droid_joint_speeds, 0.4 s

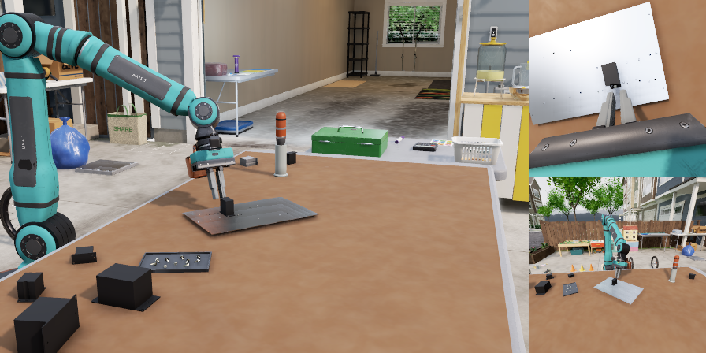R joints -8 -5 123 -22 51 -114, 615 11 53, 26 -26 -93, -72 -70 0, 10. Camera 1116 -1372 475, -25 94 -25, 97 26 0

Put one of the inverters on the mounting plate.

[0.35, -0.05, -0.13, 0.15, 0.19, -0.18, 0.58]
